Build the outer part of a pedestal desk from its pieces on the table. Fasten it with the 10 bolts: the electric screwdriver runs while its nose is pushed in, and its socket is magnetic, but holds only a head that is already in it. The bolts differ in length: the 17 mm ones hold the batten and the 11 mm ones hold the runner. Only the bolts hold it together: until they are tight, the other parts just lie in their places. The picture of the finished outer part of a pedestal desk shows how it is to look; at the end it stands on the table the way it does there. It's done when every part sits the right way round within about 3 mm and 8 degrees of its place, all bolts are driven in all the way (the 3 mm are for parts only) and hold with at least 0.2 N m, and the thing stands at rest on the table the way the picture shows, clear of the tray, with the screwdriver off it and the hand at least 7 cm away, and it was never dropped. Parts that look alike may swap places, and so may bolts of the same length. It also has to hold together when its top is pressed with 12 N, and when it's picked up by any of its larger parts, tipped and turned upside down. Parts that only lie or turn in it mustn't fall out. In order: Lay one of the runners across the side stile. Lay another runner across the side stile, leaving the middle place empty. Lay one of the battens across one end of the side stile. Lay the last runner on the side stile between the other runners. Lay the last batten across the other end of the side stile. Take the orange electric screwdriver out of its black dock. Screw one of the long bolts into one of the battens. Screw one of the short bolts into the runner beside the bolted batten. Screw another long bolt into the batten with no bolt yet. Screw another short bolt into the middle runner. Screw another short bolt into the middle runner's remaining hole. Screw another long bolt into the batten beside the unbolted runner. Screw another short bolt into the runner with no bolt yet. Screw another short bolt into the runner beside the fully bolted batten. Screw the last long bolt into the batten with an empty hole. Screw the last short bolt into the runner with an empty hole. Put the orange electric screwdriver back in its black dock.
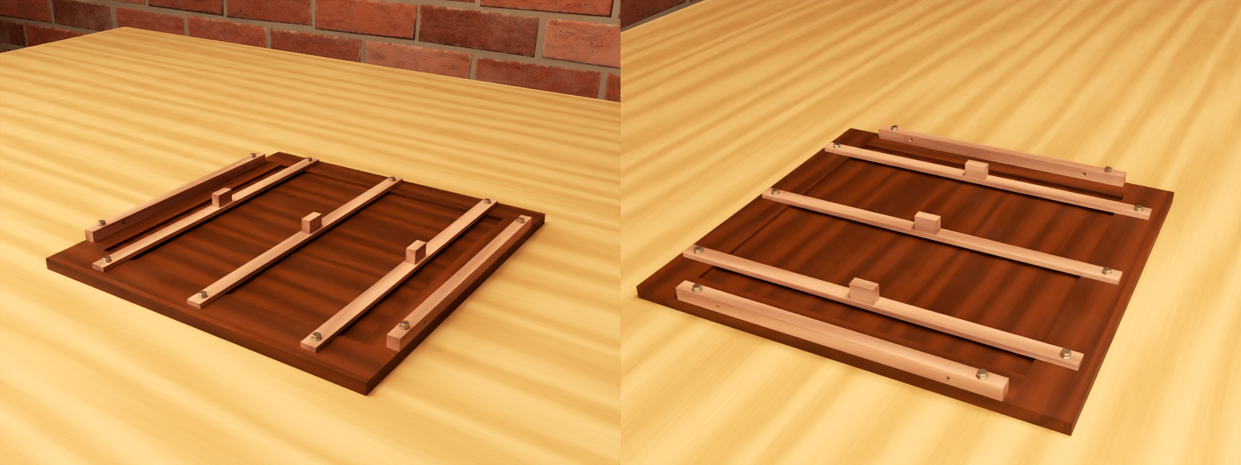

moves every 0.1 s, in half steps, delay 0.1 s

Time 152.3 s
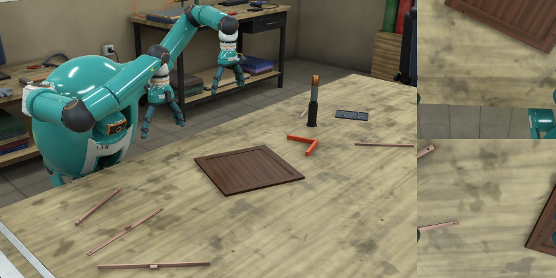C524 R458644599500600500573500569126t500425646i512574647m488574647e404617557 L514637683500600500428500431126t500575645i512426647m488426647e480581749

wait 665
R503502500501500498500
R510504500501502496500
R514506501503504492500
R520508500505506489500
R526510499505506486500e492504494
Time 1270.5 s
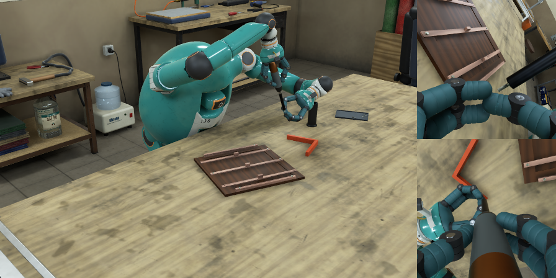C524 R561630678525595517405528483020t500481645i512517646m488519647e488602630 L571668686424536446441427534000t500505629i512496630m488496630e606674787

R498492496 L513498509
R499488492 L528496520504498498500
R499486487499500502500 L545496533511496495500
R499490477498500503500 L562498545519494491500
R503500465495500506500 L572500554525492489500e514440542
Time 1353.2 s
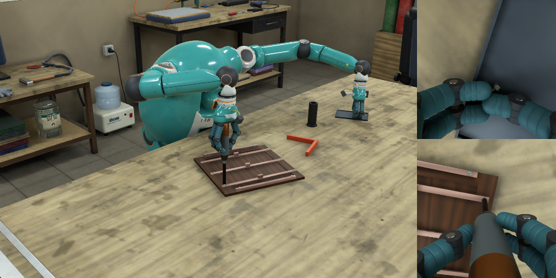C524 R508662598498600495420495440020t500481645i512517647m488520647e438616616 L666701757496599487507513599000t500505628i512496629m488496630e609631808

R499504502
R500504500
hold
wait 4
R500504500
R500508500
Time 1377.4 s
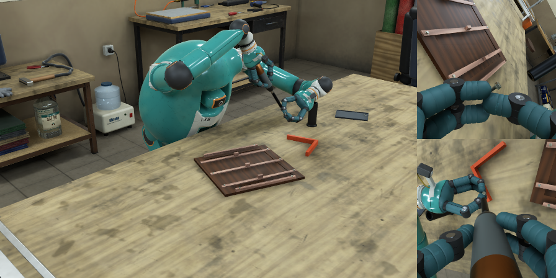C524 R550630677547587518429549450020t500481645i512517647m488520647e471607620 L571669686424537446440428534000t500506629i512496630m488496630e604674787

R511500498503508510500
R518502499507512515500
R524500500510516520500
R529498501511520523500
R529498501509520521500
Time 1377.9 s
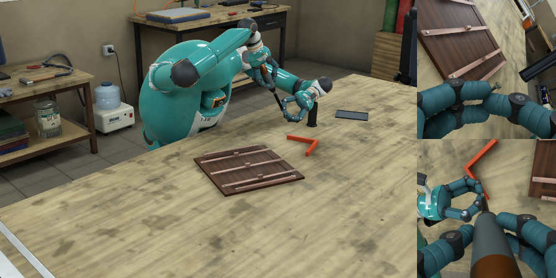C524 R553630677540590519421544457020t500481645i512517647m488520647e477606623 L571669686424537446440428534000t500506629i512496630m488496630e604674787

R526498502507516517500
R517498500505512514500
R510496500503508510500
R504498498502504504500
R501498498
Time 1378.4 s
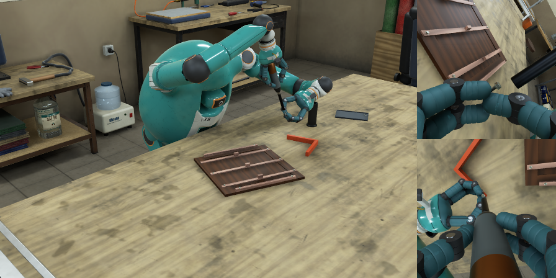C524 R560630677526594521409531473020t500481645i512517647m488520647e486604628 L571669686424537446440428534000t500506629i512496630m488496630e604674787

hold
hold
hold
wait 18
L498496503
L494494508
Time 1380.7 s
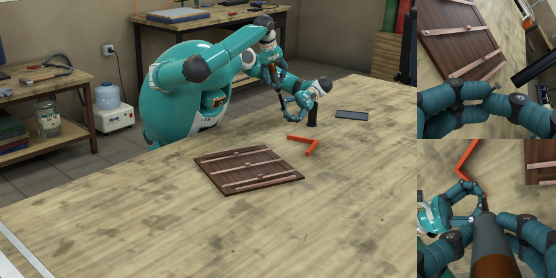C524 R560630677526594521409531474020t500481645i512517647m488520647e486604627 L571669686424537446440428534000t500506629i512496630m488496630e604674787

L494492505
L494492501
L497492498
hold
L498496499
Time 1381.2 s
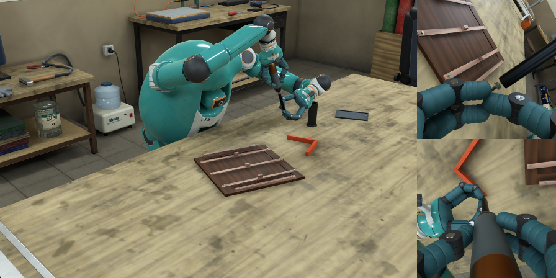C524 R560630677526594521409531474020t500481645i512517647m488520647e486604627 L570667687424537446440428534000t500506629i512496630m488496630e605673787

L500496500
L500496503
hold
L499498502
L496500499
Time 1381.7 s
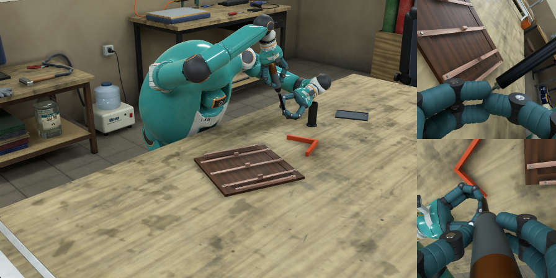C524 R560630677526594521409531474020t500481645i512517647m488520647e486604627 L570667687424537446440428534000t500506629i512496630m488496630e605673788

L496500495
L499500494
L504498495
L506498499
L503498502
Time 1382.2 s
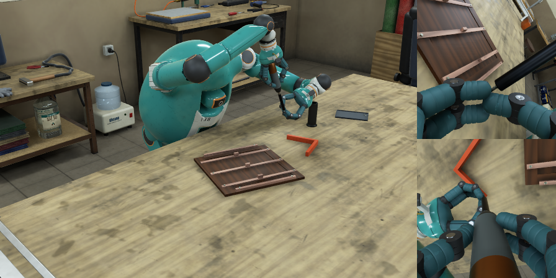C524 R560630677526594521409531474020t500481645i512517647m488520647e486604627 L570666686424537446440428534000t500506629i512496630m488496630e605673787

L501498506
L496498505
L497498500
L497500498
hold
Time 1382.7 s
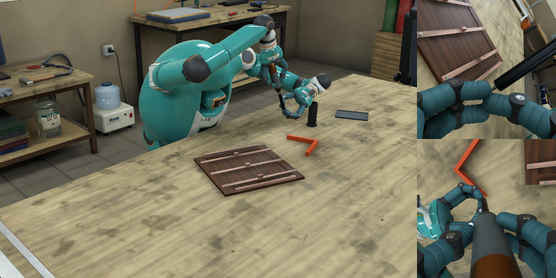C524 R560630677526594521409531474020t500481645i512517647m488520647e486604627 L570666687424537446440428534000t500506629i512496630m488496630e605673787

L500502500
L502506501
L503512502
L505516504
L506516505
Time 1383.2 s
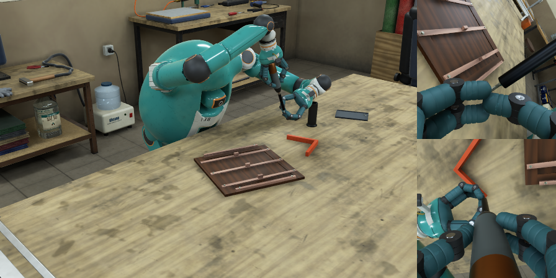C524 R560630677526594521409531474020t500481645i512517647m488520647e486604627 L570668687424537446440428534000t500506629i512496630m488496630e605673787

L506516505
L504514501
L502508497
L501502496
hold
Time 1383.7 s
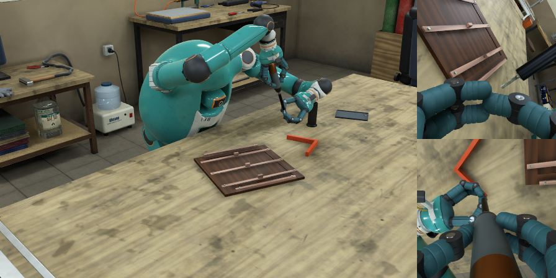C524 R560630677526594521409531474020t500481645i512517647m488520647e486604627 L571671687424537446440427534000t500505629i512496630m488496630e604675788

L500500500
hold
hold
hold
hold
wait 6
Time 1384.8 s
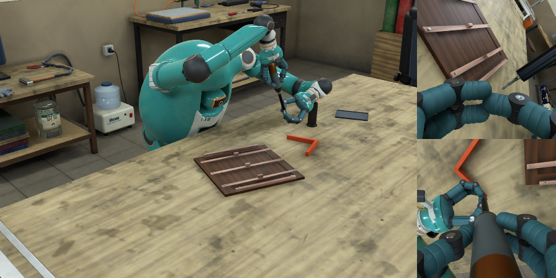C524 R560630677526594521409531474020t500481645i512517647m488520647e486604627 L571671687424537446440428534000t500505629i512496630m488496630e604675788

hold
hold
hold
hold
hold
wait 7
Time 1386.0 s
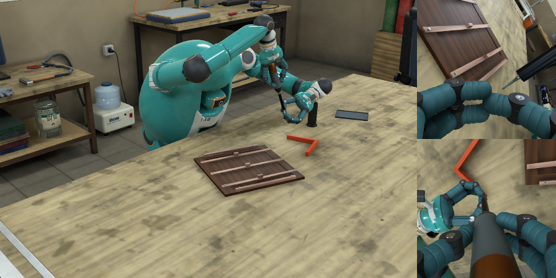C524 R560630677526594521409531474020t500481645i512517647m488520647e486604627 L571671687424537446440428534000t500505629i512496630m488496630e604675788

hold
hold
hold
hold
hold
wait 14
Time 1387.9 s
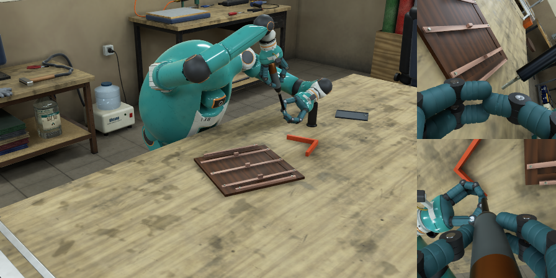C524 R560630677526594521409531474020t500481645i512517647m488520647e486604627 L571671687424537446440428534000t500505629i512496630m488496630e604675788

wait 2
B499502500
B496506500
B491511500
B487516500
B484521500
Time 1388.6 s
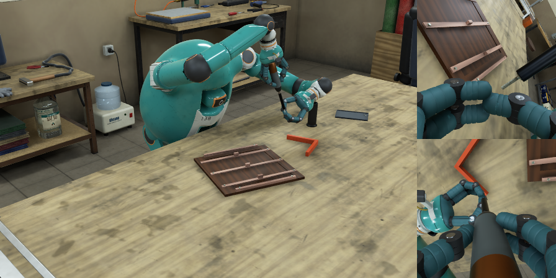C524 R560630679526594521409531474020t500481645i512517647m488520647e487604630 L572671690424537446440427534000t500505629i512496630m488496630e604675791

B481526500
B478529501
B476532501
B475534500
B474536500
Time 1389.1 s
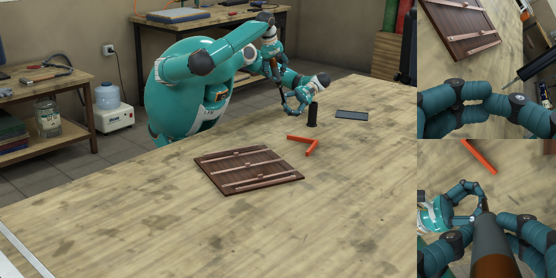C524 R564630700526594521409531474020t500481645i512517647m488520647e490604648 L575671710424537446440428534000t500505629i512496630m488496630e607675809

B473536500
B473536500
B474534500
B475533501
B477530501
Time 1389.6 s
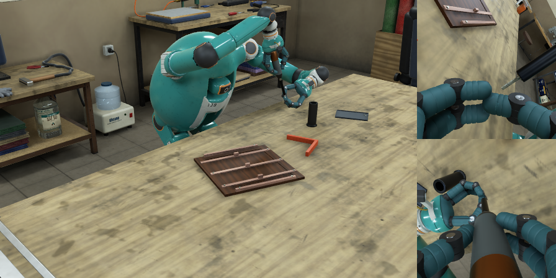C524 R568630724526594521409531474020t500481645i512517647m488520647e494604672 L579671734424537446440428534000t500505629i512496630m488496630e611675833

B480527500
B483523500
B486518500
B490513500
B494508500
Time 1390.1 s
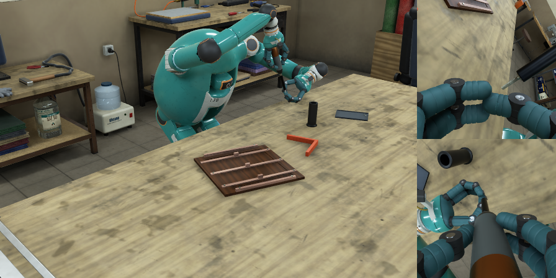C524 R570630741526594521409531474020t500481645i512517647m488520647e497604690 L582671751424537446440428534000t500505629i512496630m488496630e614675851

B498504500
hold
hold
hold
hold
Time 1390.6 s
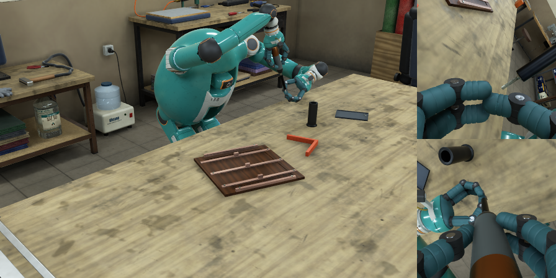C524 R571630742526594521409531474020t500481645i512517647m488520647e497604692 L582671752424537446440428534000t500505629i512496630m488496630e614675853

hold
hold
hold
hold
hold
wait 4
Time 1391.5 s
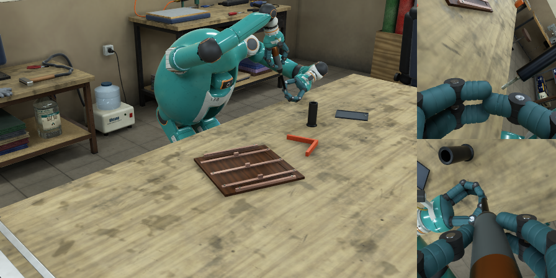C524 R571630742526594521409531474020t500481645i512517647m488520647e497604692 L582671752424537446440428534000t500505629i512496630m488496630e614675853

hold
hold
hold
hold
hold
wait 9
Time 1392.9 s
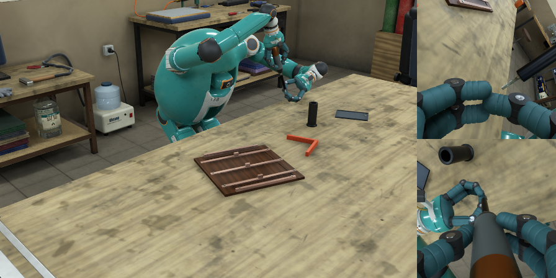C524 R571630742526594521409531474020t500481645i512517647m488520647e497604692 L582671752424537446440428534000t500505629i512496630m488496630e614675853

hold
hold
hold
hold
hold
hold
Ri500487495
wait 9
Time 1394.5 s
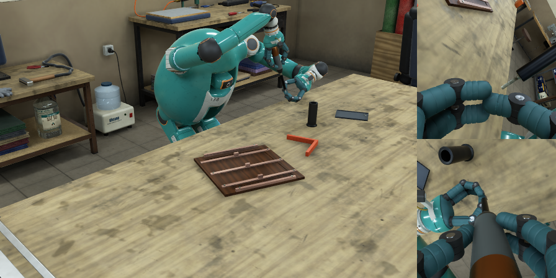C524 R571630742526594521409531474020t500481645i512517646m488520647e497604692 L582671752424537446440428534000t500505629i512496630m488496630e614675853

hold
hold
hold
hold
hold
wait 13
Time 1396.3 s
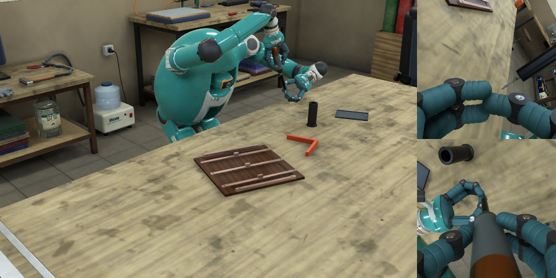C524 R571630742526594521409531474020t500481645i512517646m488520647e497604692 L582671752424537446440428534000t500505629i512496630m488496630e614675853

hold
hold
hold
hold
hold
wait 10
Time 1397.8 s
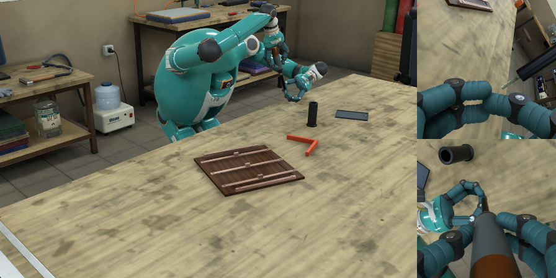C524 R571630742526594521409531474020t500481645i512517646m488520647e497604692 L582671752424537446440428534000t500505629i512496630m488496630e614675853

hold
hold
hold
hold
hold
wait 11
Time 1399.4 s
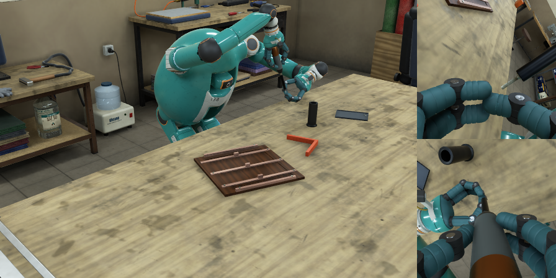C524 R571630742526594521409531474020t500481645i512517646m488520647e497604692 L582671752424537446440428534000t500505629i512496630m488496630e614675853

hold
hold
hold
hold
hold
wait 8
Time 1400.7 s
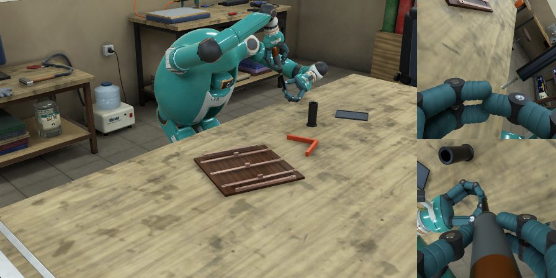C524 R571630742526594521409531474020t500481645i512517646m488520647e497604692 L582671752424537446440428534000t500505629i512496630m488496630e614675853

hold
hold
hold
hold
hold
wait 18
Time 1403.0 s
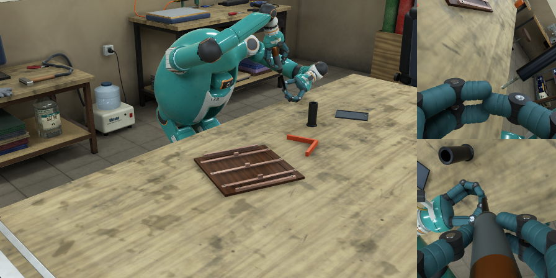C524 R571630742526594521409531474020t500481645i512517646m488520647e497604692 L582671752424537446440428534000t500505629i512496630m488496630e614675853

hold
hold
hold
hold
hold
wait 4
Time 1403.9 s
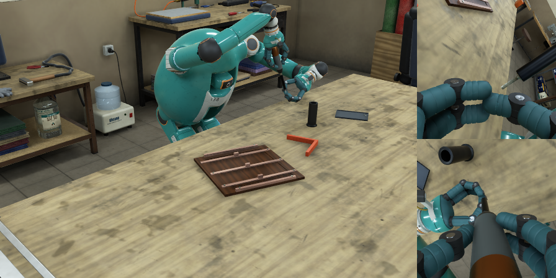C524 R571630742526594521409531474020t500481645i512517646m488520647e497604692 L582671752424537446440428534000t500505629i512496630m488496630e614675853

L502500501
R498496499 L508498506
R497492498 L516498512502498501500
R492486494 L529498514514490505500
R485486489499500502500 L538498515527482510500
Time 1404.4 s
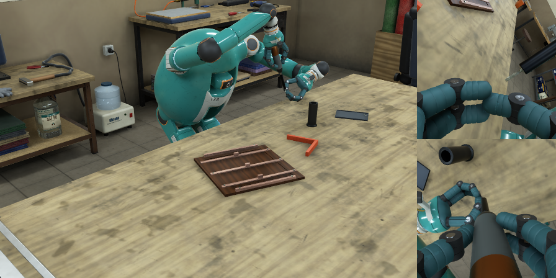C524 R570629742526594521409531474020t500481645i512517646m488520647e497604692 L585671754425537445440426532000t500505629i512496630m488496630e614674854

R479490478 L543498512538476515500
R473496468498500503500 L546498508546470518500
R467496461496500505500 L545500506550468519500
R459496458496500505500 L544502505552466520500
R457498454496500505500 L544500505549464521500
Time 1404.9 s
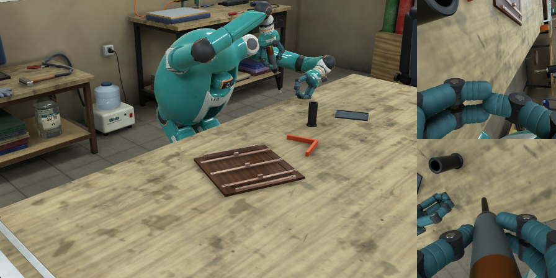C524 R564628735524595519408529473020t500481645i512517646m488520647e491603690 L596671756432548444449415490000t500505629i512496630m488496630e619664859

R456502451496500505500 L546500504548462520500
R460502453496500505500 L548502502546460518500
R460500456495500506500 L546502501543458519500
R458500455495500506500 L545500503543456519500
R458502455496500505500 L544498505541456518500
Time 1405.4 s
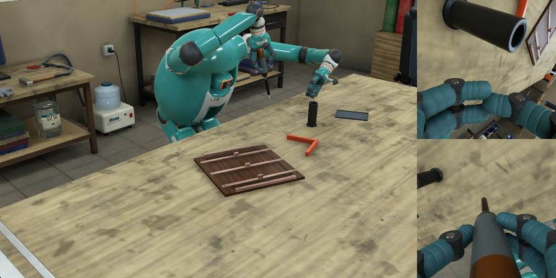C524 R551628721519597516407523472020t500481645i512517646m488520647e480605685 L610672757443562445482426435000t500505629i512496630m488496630e622652859

R460504453496500505500 L545498503540454517500
R461504452496500505500 L543500502540452517500
R460504453495500506500e457498494 L544500505540452517500
R459502458495500506500 L543500506537452517500
R458504455496500505500 L543502506537450517500
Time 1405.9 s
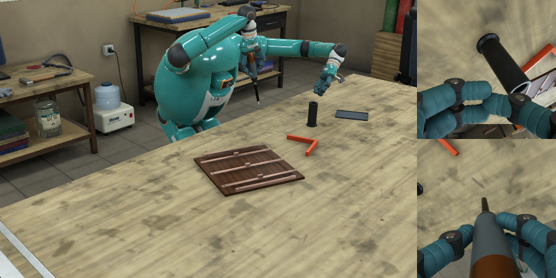C524 R540629708515598512406518472020t500481645i512517646m488520647e468606683 L622671758456574449526457414000t500505629i512496630m488496630e624643857

R460510453496500505500 L543506506538450515500
R462510453495500504500 L545502503537450514500
R461510455494500505500 L543502502534448515500
R460510456495500506500 L543506502532446513500
R460510456496500505500 L543508502531446512500
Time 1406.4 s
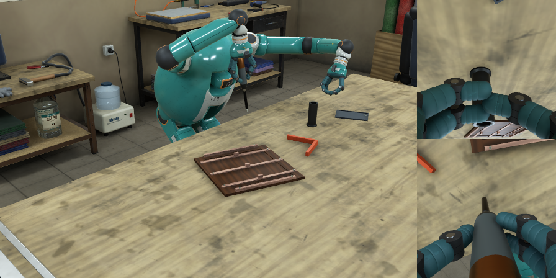C524 R529633696510599508405512471020t500481645i512517646m488520647e457608682 L635673759467585458570492429000t500505629i512496630m488496630e625637852

R458512455496500505500 L543510502527444510500
R460514456496500505500 L543512502526442509500
R460514456495500506500 L542514501521440508500t500501500i500499500m500499500
R460514456495500506500 L539516501518440506500t500503500i500496500m500497500
R460514456496500505500 L538514503519440504500t500505501i500495501m500495501
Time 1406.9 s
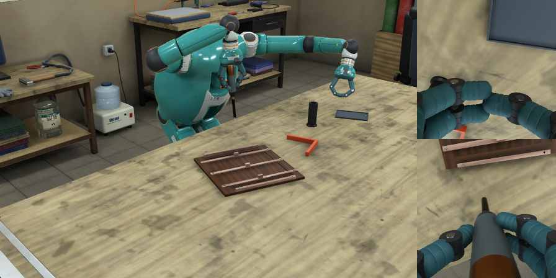C524 R517637684505600505405506471020t500481645i512517646m488520647e447610683 L647677760480591465596512476000t500506629i512496630m488495630e626634847

R461514455495500504500 L539514504519438504500i500495501
R462516453495500504500 L541514505515438503500m500497500
R462518453496500505500 L543516506513438502500
R460516456496500505500 L542512503510438503500
R460516456495500506500 L540512502510438503500
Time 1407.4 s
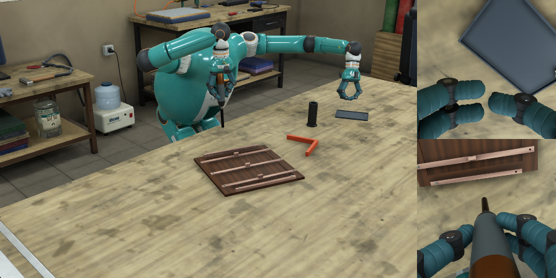C524 R506642671501600501404501470020t500481645i512517646m488520647e439611684 L659681761495596472592515536002t500510630i512490631m488491631e626633843

R460518456495500506500 L540514502510436500500
R461520459496500505500 L543514502508436499500
R464522461496500505500 L542516503504436498500
R470522466 L539516508504436498500
R485528479496500502500 L538516505502436497500
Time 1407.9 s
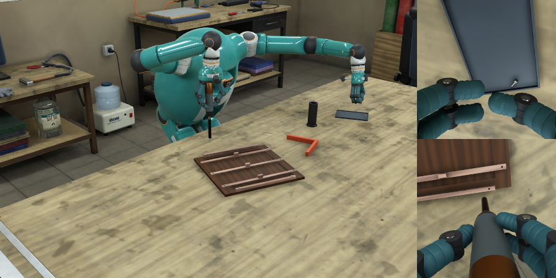C524 R496647660496600498405496470020t500481645i512517646m488520647e432612686 L670685762510598481555511583003t500510630i512490631m488490630e626634837

R496532492 L539514504502438494500
R500530500 L535512503502446494500
R499522502 L529510501502456497500
R500514500 L520508500501470498500
R500508500 L512506501501482498500
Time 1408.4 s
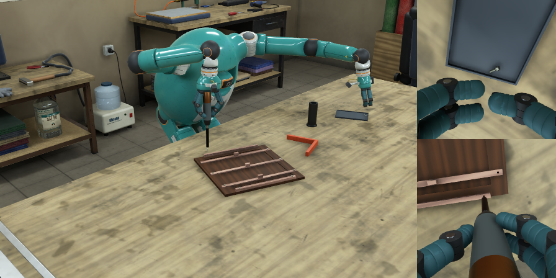C524 R494655658496600497405495471020t500481645i512517646m488520647e430613687 L680688763520598491509507599003t500510630i512490631m488490630e625635830

R500502500i500488496 L506502502
L502500501500498500500
hold
L500500500
hold
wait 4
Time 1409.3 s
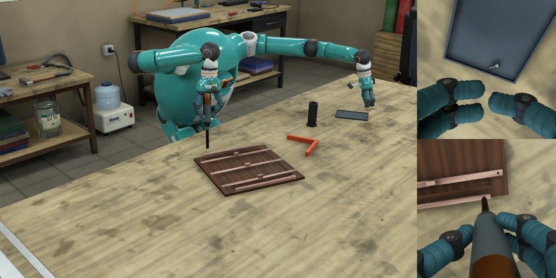C524 R494656658496600497405495471020t500481645i512517646m488520647e429614687 L681689763521597492503507600003t500510630i512490631m488490630e625635828

hold
hold
hold
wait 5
L500504500
L502510501
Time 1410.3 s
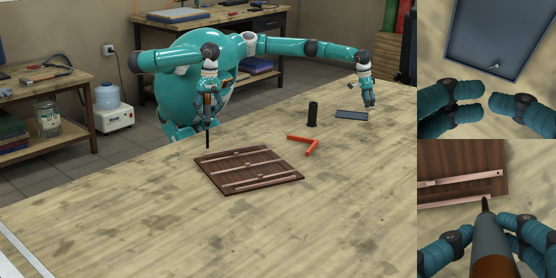C524 R494656658496600497405495471020t500481645i512517646m488520647e429614687 L681689763521597492503507600003t500510630i512490631m488490630e625635828

L502522501
L503536500498502499500
L503544500498504499500
L502536501
L500526503
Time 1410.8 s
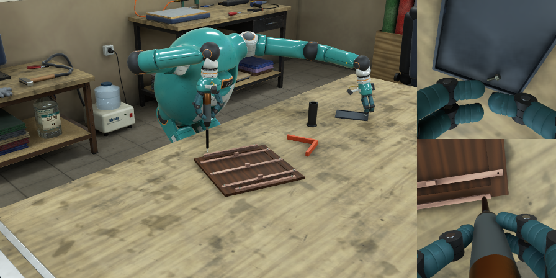C524 R494656658496600497405495471020t500481645i512517646m488520647e429614687 L682697763521597491505508600003t500510630i512490631m488490630e625638828

L500518500
L500514500
L502510501
L502508501
hold
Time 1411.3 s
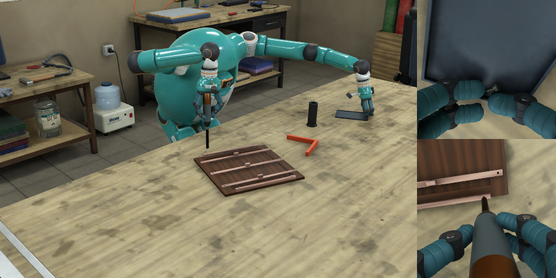C524 R494656658496600497405495471020t500481645i512517646m488520647e429614687 L682701763522597491505508600002t500510629i512490631m488490630e624640828

Lt500501501
hold
Lt500502501
hold
Lt500502502
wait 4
Lt500502503i500499501
hold
L499506502
L497508500t500503503i500499501
L497508500
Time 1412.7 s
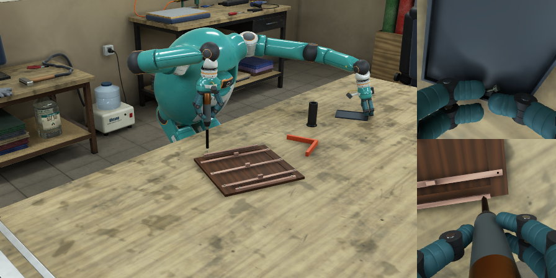C524 R494656658496600497405495471020t500481645i512517646m488520647e429614687 L682701763522597491505508600002t500510629i512490630m488490630e624641828

hold
Lt500497501i500505500m500505500
hold
Lt500496500m500505500
Lt500501500i500499500m500500499
